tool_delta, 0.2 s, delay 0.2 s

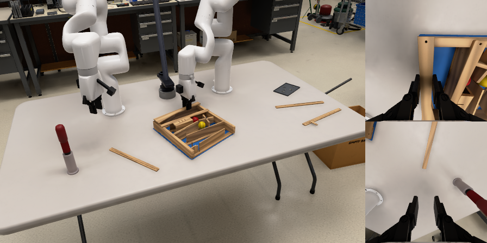R -386 602 1097, -1 100 0, -34 0 -94, 31. L -6 756 1366, -1 100 0, 60 1 -80, 23. Camera 833, -2 53 85, 100 4 0

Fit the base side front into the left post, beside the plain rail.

L500500504500500500488
